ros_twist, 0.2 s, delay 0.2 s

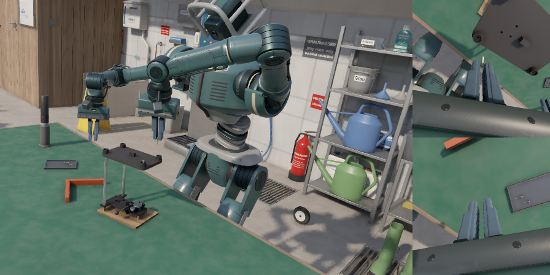R 386 -300 901, 7 9 -99, 81 -59 0, 9. L 391 70 1024, -18 -13 -97, 57 -82 0, 6. Base. Camera 1056 824 1348, -73 -62 -30, -67 73 13

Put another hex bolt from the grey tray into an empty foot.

right_twist: {linear: {x: 0.033, y: -0.103, z: -0.072}, angular: {x: -0.17, y: 0.25, z: -1.08}}
right_gripper: {position: 0.009}
left_twist: {linear: {x: 0.002, y: 0.013, z: -0.038}, angular: {x: -0.02, y: 0.00, z: -0.06}}
left_gripper: {position: 0.000}
cmd_vel: {linear: {x: 0.000, y: 0.000}, angular: {z: 0.00}}
